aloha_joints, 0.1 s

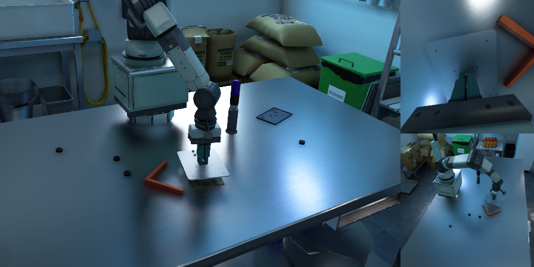R joints 26 61 35 102 -58 37 -120, 480 -30 55, 0 0 -100, -26 -97 0, 8. Camera 1450 -645 749, -75 47 -46, 50 86 6
[0.446, 1.073, 0.611, 1.787, -1.014, 0.640, -2.092, 0.08]

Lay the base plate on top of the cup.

[0.446, 1.070, 0.611, 1.789, -1.014, 0.640, -2.091, 0.00]
